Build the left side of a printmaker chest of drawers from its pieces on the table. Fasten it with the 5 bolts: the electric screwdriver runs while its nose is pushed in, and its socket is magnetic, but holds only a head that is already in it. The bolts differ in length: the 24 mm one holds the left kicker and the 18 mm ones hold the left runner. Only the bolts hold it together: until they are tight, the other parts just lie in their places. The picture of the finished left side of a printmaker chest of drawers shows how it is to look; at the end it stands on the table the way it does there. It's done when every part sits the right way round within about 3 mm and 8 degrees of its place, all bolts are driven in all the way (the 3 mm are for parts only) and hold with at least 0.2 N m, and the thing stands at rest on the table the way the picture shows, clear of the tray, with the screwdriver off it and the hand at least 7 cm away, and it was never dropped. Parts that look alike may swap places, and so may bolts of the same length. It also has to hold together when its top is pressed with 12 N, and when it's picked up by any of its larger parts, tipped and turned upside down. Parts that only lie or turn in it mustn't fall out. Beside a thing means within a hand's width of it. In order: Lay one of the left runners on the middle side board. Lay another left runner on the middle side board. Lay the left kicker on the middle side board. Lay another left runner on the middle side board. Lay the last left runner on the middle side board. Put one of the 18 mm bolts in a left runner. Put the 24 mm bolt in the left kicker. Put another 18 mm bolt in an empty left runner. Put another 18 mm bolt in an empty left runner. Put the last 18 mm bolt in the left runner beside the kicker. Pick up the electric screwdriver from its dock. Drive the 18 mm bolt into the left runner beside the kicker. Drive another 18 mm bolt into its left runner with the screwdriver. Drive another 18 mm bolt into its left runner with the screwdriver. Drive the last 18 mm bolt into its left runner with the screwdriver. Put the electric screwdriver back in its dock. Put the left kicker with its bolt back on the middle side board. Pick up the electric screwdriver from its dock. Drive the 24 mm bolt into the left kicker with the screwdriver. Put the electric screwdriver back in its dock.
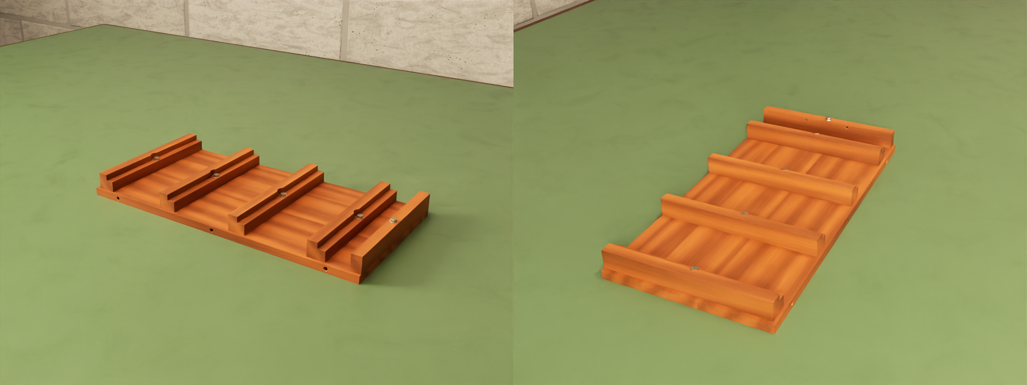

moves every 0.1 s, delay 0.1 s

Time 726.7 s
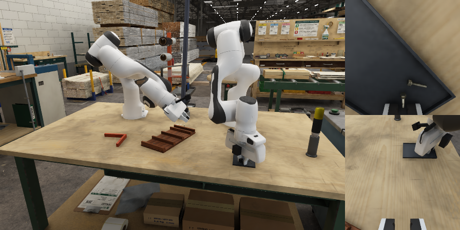C518 R520595528575563480474500403018e404509586 L577630481500600500551500414010e572493556

hold
L500500500
hold
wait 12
L500498500
L500495500
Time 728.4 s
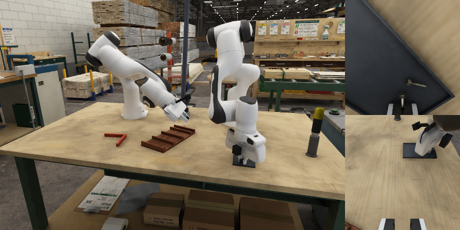C518 R520595528575563480474500403018e404509586 L577630481500600500551500414002e572493556

L500489500
L500484501
L500480501500502500500
L498479503501505501500
L495483505501513502500
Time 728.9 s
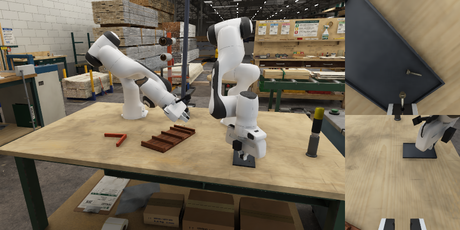C518 R520595528575563480474500403018e404509586 L577622481500600500549500413002e574487561

L491487508501521504500
L488491511500528506500
L486492512499532507500
L486493513499534508500
L486494514498535508500
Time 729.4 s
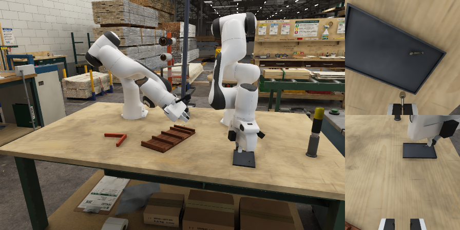C518 R520595528575563480474500403018e404509586 L572617486491600502504502400002e581482565

L486495513497535508500
L484496513497534508500
L484495513496534509500
L484495514495534509500
L485496514494534509500
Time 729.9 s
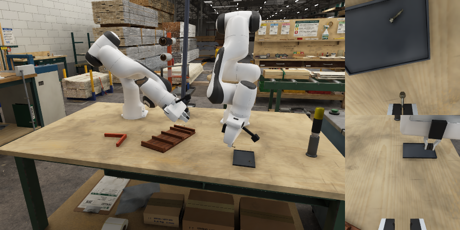C518 R520595528575563480474500403018e404509586 L565614493480598505448493415002e586479567

L485497515493534509500
L486497515492533510500
L485496513491533510500
L485495513490533510500
L485496515490533510500
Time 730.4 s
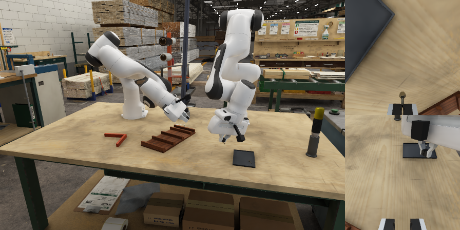C518 R520595528575563480474500403018e404509586 L557612500467594508411472464002e589477570

L485495514489532510500
L485496514488532510500
L485496514487531511500
L485496514486531511500
L485495514485531511500
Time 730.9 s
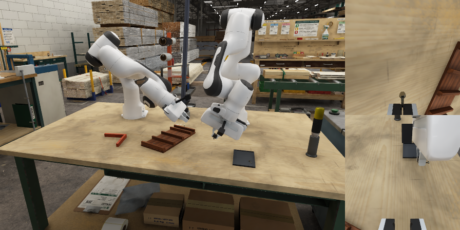C518 R520595528575563480474500403018e404509586 L548610509454588512418453533002e591475573

L486495514484530511500
L486496514484529511500
L485496514483529512500
L485496514482529512500
L486496514481528512500
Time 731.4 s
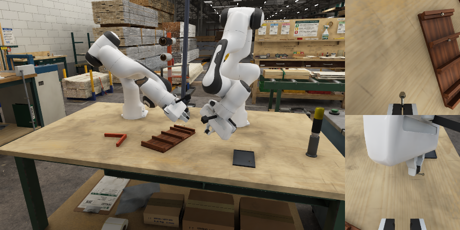C518 R520595528575563480474500403018e404509586 L540607516443581515462459583002e591473576

L485497513481528512500
L485498512481527512500
L486498512481524512500
L488498511483521511500
L491499508488515507500
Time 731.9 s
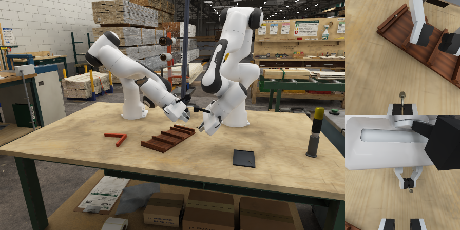C518 R520595528575563480474500403018e404509586 L532606523434573517513490599002e590473576

L495501505493509504500
L498501503
hold
hold
hold
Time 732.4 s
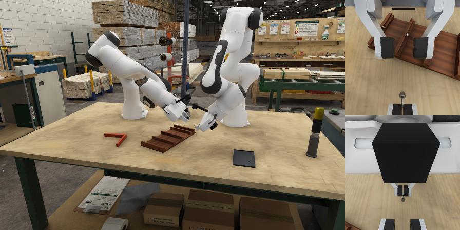C518 R520595528575563480474500403018e404509586 L530606525432571518525500597002e590473576

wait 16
R502501499
R504503498
R509506497
R513509496500499500500
R515510498500499501500
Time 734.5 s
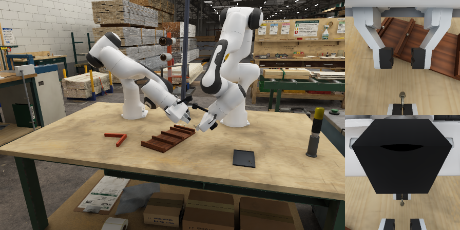C518 R522597527575563480474500403018e406510585 L530606525432571518525500597002e590473576

R512511498 L500500500500500501500
R510508498
R507507497
R506504498500500500500
R504503499
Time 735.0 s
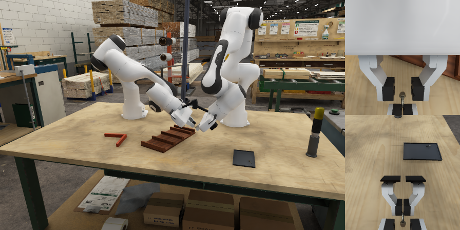C518 R528602526575564481475500403018e413514581 L530606525431570518525500597002e590473576

hold
hold
hold
R500500500500500500482
hold
hold
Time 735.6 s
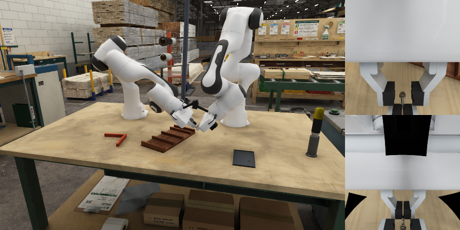C518 R529602526574564481475500403013e413514581 L530606525431570518525500597002e590473576

hold
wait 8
L500500500500500500514
L500500500500500500510
hold
hold
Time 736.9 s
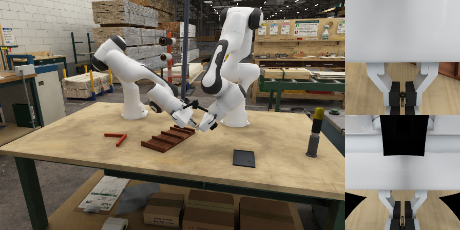C518 R529602526574564481475500403006e413514581 L530606525431570518525500597015e590473576

hold
hold
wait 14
L502500499
L504500498
L510501497
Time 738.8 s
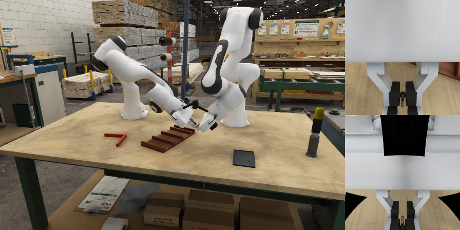C518 R529602526574564481475500403006e413514581 L531606525431570518525500597012e590473576

L516502495499500500503
R498501502501500501500 L523503491497502498500
R494503506502501503500 L527503488495505496500
R487506514504502508500 L532504481489511493495
R479508523506504514500 L536506474484516489500
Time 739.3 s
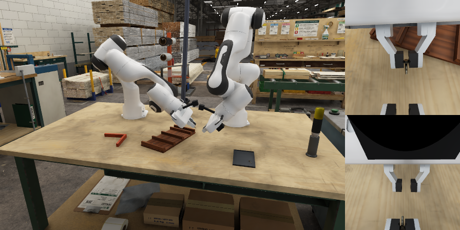C518 R527603528572566482474502403006e415510583 L542607520435574517531505595015e593473575

R472511531507505519500 L539508468481521486500
R468515537508506522500 L540509464480524484500
R466517539508507524500 L543509463481525483500
R465516539508508524500 L544508463483526482500
R468515535506508522500 L544509464485527482500e499508486
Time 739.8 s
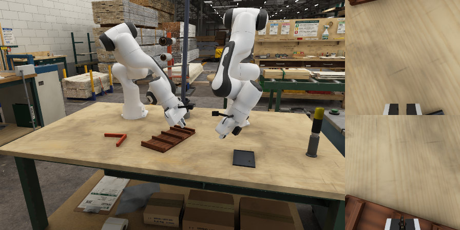C518 R512610546544589486462504407006e432486601 L563611503463592511569520569009e596476570

R473516531505507519500 L543510464487528482500
R481516522504505514500 L540512465489526482500
R488516512502502509500 L536513467492524483500
R494513504501501505500 L526511476495518487500
R498509501 L516507485496511492500
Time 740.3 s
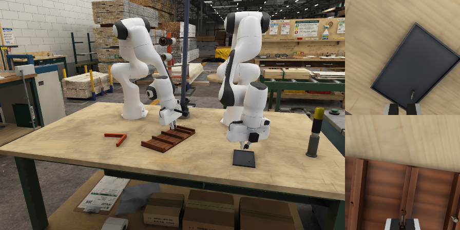C518 R501619557520598490454500411006e445482609 L584617485495600503597504525009e595482560

L507503493497505496500
hold
R501500500
hold
hold
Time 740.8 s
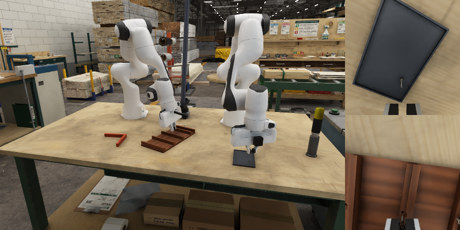C518 R501620557519598490453500412006e446483608 L587618482500600500598500519009e594483559

hold
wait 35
R500502500
R500503500499500501500
R500505500
R500504500
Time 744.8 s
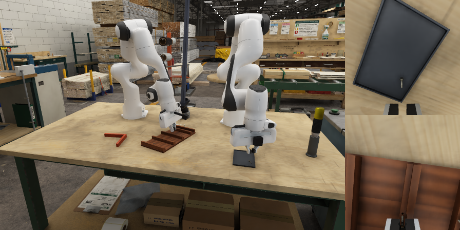C518 R501621557518598489453499412006e446483608 L587618482500600500598500519009e594483559

R499503500
R500502500
R500503500
hold
R500502500
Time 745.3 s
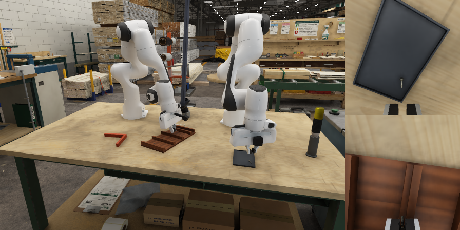C518 R501623557518598489453499412006e448484607 L587618482500600500598500519009e594483559

hold
R500501500
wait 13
R500501500
hold
R500502501
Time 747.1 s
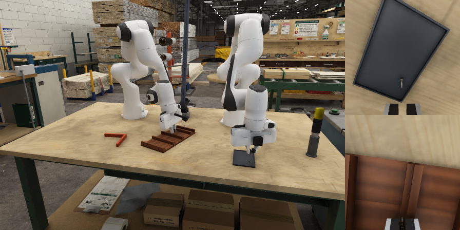C518 R501623557518598489453499412006e448485607 L587618482500600500598500519009e594483559

R500501501500500501514
R500501500500500501508
hold
hold
hold
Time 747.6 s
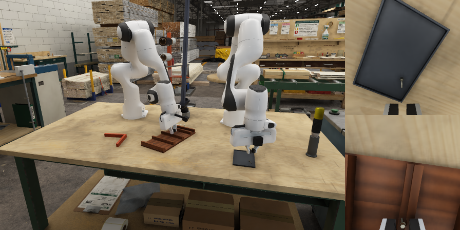C518 R501624557517598489453498412014e449485607 L587618482500600500598500519009e594483559

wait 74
R500499501 L500501500
R500497501 L499504500497500499500
R501494499500500499500 L500508500494500498500
R502488497500499498500 L500514502489500496500
R505482494499498496504 L501517502487500496500
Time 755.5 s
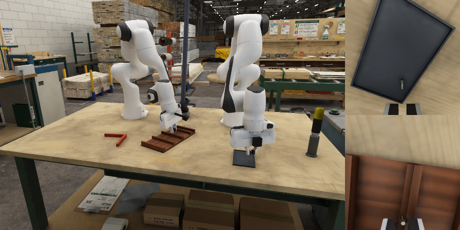C518 R501621557518598489454499411014e447483608 L587621482503600491598499519009e592484558

R511476486498496491500 L499518503490500497500
R516474477497495485500 L499515501494500498500
R520473469495493480500 L498512500
R523473465493492477500 L500508499499500500500
R524472463492493475500
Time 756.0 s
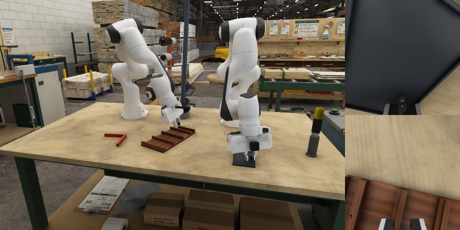C518 R509609547541590486462502407018e433484603 L587628483506598481598498519009e587488554

R524473464492493475500 L500502500
R523475465492494477500 L500502500
R519478469492495481500
R512485479494497486500 L500501500
R506491488497499491500
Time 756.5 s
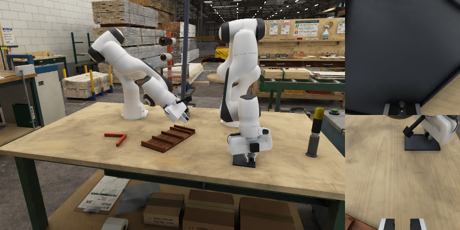C518 R519597530571567481474500403018e409504588 L587629482506598481598498519009e587489553

hold
R501499499
hold
hold
hold
hold
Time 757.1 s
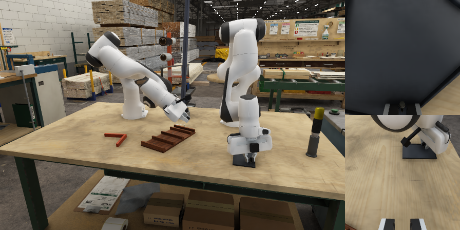C518 R520595528575563480474500403018e405509586 L587629482506598481598498519009e587489553

hold
hold
hold
hold
hold
hold
hold
hold
L500500500500500500491
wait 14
L499499500
L498498501
L496498501
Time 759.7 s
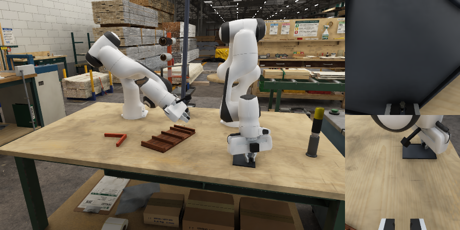C518 R520595528575563480474500403018e405509586 L586629482506598481598498519006e587489553

L495500502
L494501501
L496501501
L498501500
L499501500500500500515
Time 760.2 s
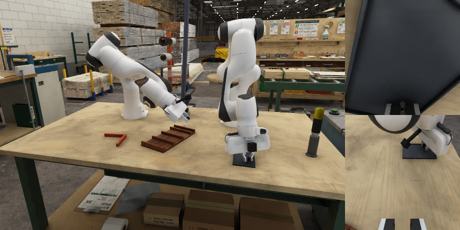C518 R520595528575563480474500403018e405509586 L584629483506598481598498519006e585489554

L499500500500500500504
hold
hold
hold
hold
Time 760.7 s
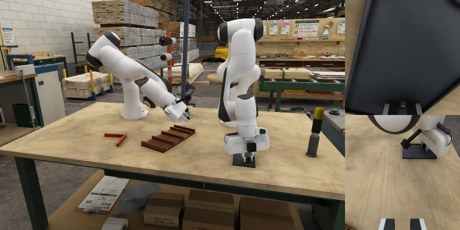C518 R520595528575563480474500403018e405509586 L584629483506598481598498519010e585489554

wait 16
L500500499501500500500
L501501498503500501500
L501501496506501502500
L501501495509501503500
L500500493511501503500e514502496
L501500494510500503500
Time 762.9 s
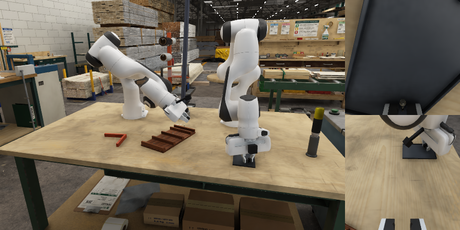C518 R520595528575563480474500403018e405509586 L584630482504599489598498518010e590489552

L500500496507501503500
L500500498504500502500
L500501499
hold
L501500500
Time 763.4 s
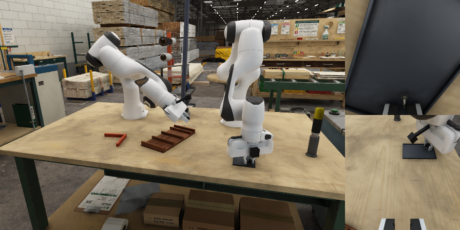C518 R520595528575563480474500403018e405509586 L584630480500600500598500518010e593491551

hold
L500500500500500500490
hold
L500500500
hold
hold
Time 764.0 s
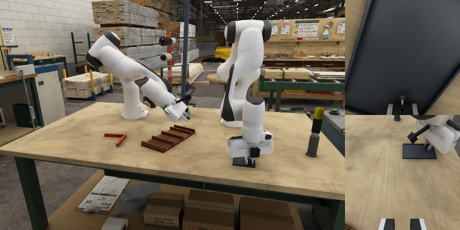C518 R520595528575563480474500403018e405509586 L584630480500600500598500518001e593491551

hold
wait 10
L500499500
L500496500
L500491501
L500485500
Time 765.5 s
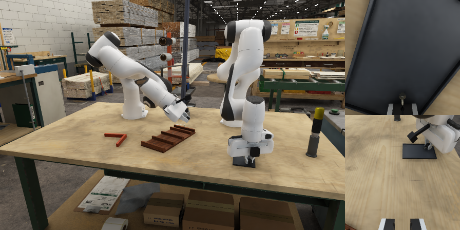C518 R520595528575563480474500403018e405509586 L584629480500600500598500518002e593490551

L498480501500499501500
L495476505501497502500
L487477512502492505500
L476481520504486509500
L466486528506481513500
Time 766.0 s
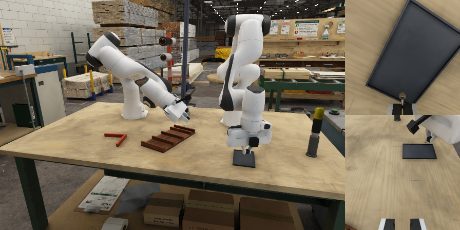C518 R520595528575563480474500403018e405509586 L580618483495600501596505526002e595483559

L460488533508478515500
L457489535510476515500
L457488535511476516500
L458488535513477516500
L458489535515477515500
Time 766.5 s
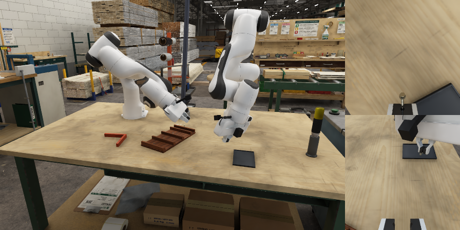C518 R520595528575563480474500403018e405509586 L557611503463593509569521569002e595476570

L457489534517477515500
L456490533518478515500
L459491531518480514500
L463493530518483513500
L471495523514487510500
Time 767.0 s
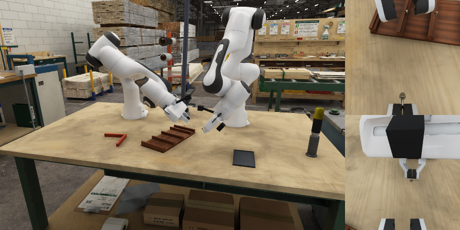C518 R520595528575563480474500403018e405509586 L536606520437576516533507594002e593473575

L481497514509492507500
L490499507505497504500
hold
L499500501501500500500
L500500500
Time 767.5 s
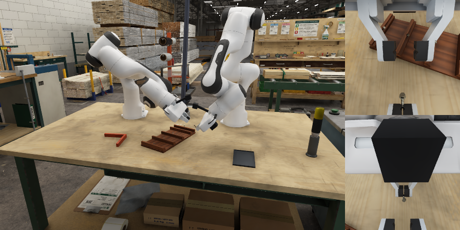C518 R520595528575563480474500403018e405509586 L531605524432571518525500597002e592473575

hold
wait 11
R501501499
R503502499
R508505498
R512508497500499501500
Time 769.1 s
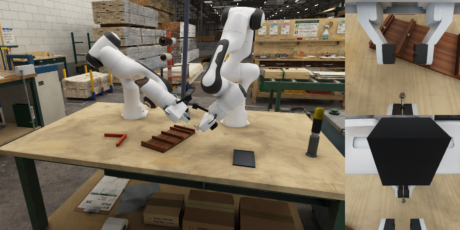C518 R521596527575563480474500403018e405510585 L531605524432571518525500597002e592474575

R514510496
R512510495500500501500
R511509497
R508507498
R506504499
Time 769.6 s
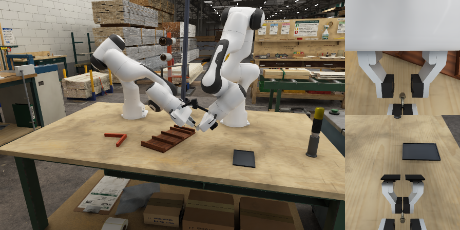C518 R528601525574564481475500403018e412513582 L531605524432571518525500597002e592474575

R503502499
R502501500
hold
hold
R500500500500500500482
hold
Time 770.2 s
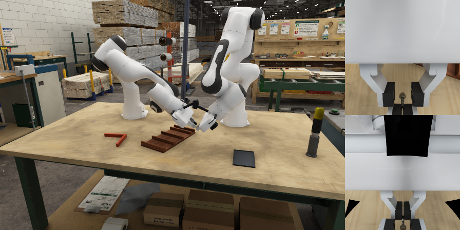C518 R529602525574564481475500403018e414514581 L531605524432571518525500597002e592474575

hold
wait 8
L500500500500500500515
L500500500500500500510
hold
hold
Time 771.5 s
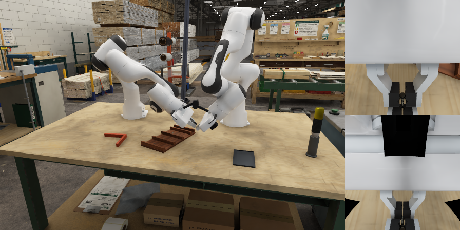C518 R529602525574564480475500403006e414514581 L531605525432571518526500597003e592473575

hold
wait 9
L501500500
L504501500
L509502499
L514502498500500500540
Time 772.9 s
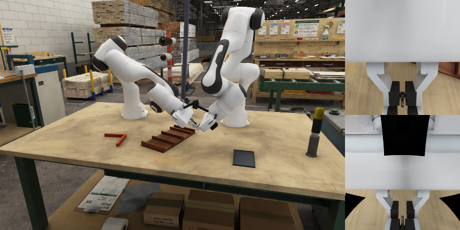C518 R529602525574564481475500403006e414514581 L531606524432571518526500597012e592473575

R499501503501500501500 L521501495500500500540
R497502508501501503500 L526499492499500498540
R494504518503502506500 L532494488499500496533
R491506529504503510500 L537489483499500494500
R488510539506504515500 L542486479498500493500
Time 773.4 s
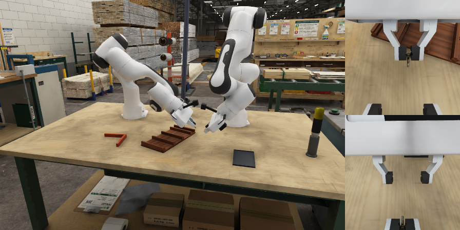C518 R527603530570569481473502404006e418506585 L545605520434573517526500597060e596472578

R487511544507504517500 L544485478498500492500
R486512547507505518500 L546485479498500491500
R485513547507506519500 L547484482498500491500
R485513549506506520500 L548483485498500491500
R484513549505506520500 L549482487498500491500
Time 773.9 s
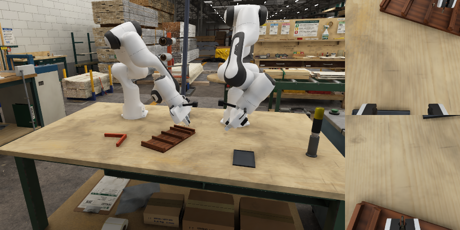C518 R520609554546588486463504407006e439485603 L569596510446583514526500597060e599469586

R485513545505506518500 L549482489498500492500
R486513538504506515500 L550483490498500492500
R489514527503504512500 L550483492498500491500
R494516515501502507500 L549483495498500491500
R497514506500501504500 L549482499497500491500
